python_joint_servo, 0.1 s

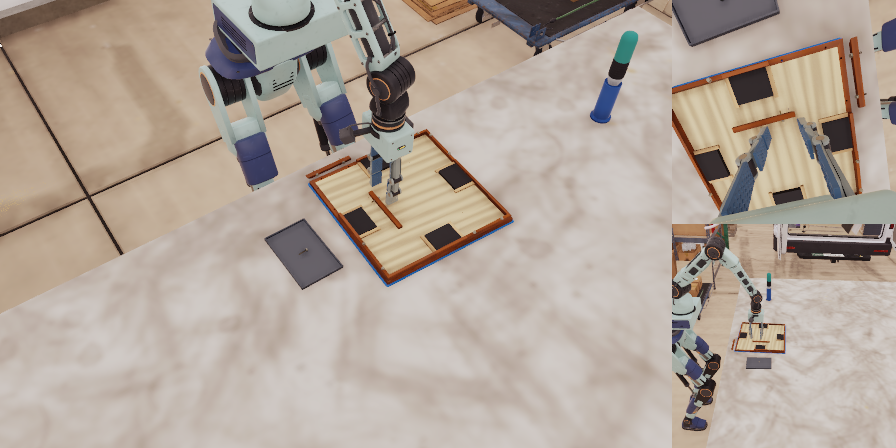R joints 20 40 20 114 -26 30 -69, 471 -30 46, 0 0 -100, -100 6 0, 49. Torso joints 344. Base. Camera 1214 -636 1099, -53 34 -78, 56 83 -1
arm.servo_j([0.356, 0.699, 0.347, 1.991, -0.448, 0.528, -1.208])
arm.gripper.move(0.049)
torso.move(0.344)
base.move(0.000, 0.000, 0.000)

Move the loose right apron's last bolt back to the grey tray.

arm.servo_j([0.353, 0.703, 0.344, 1.990, -0.450, 0.525, -1.205])
arm.gripper.move(0.053)
